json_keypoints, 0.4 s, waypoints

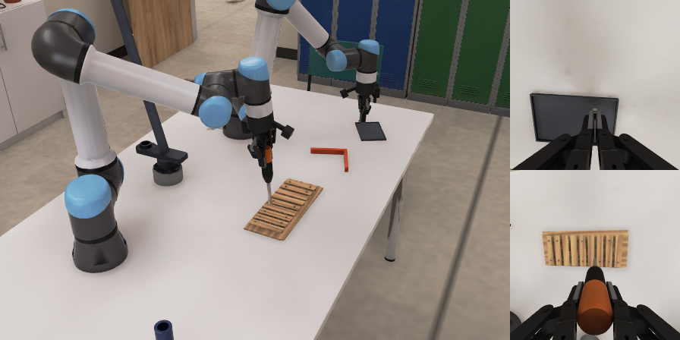R 399 -57 216, 5 12 -99, -2 -99 -13, 32. L 478 649 50, 1 -3 -100, -51 86 -4, 2. Camera 1015 -1300 1013, -40 76 -52, 89 45 -2
{"right": {"points": [392.5, -72.2, 335.3, 399.4, -31.3, 219.7, 398.3, -83.3, 213.1]}, "left": {"points": [476.7, 652.6, 169.6, 472.8, 658.0, 49.3, 483.9, 639.1, 50.1]}}

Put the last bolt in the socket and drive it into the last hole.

{"right": {"points": [416.0, 18.0, 329.7, 423.7, 83.5, 227.9, 423.1, 51.9, 213.5]}, "left": {"points": [458.6, 553.1, 165.5, 458.6, 520.9, 49.5, 474.2, 509.2, 54.5]}}
